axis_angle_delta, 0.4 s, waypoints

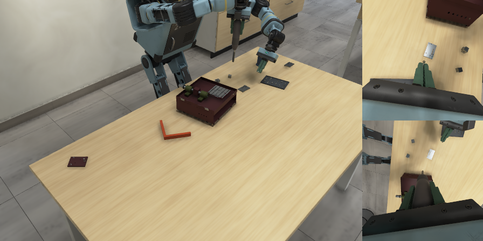R 457 3 1131, 0 -1 -100, 87 49 -1, 36. L 521 183 859, -1 -57 -82, -100 -7 6, 2. Base. Camera 1353 -1272 1768, -56 55 -62, 70 71 0

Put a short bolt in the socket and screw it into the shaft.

right position: 0.0 0.0 0.1; gripper: 0.0
left position: -3.3 -9.1 3.1; rotation: -1.00 -0.07 -0.07 27.1; gripper: 0.0
base: 0.0 0.0 0.0
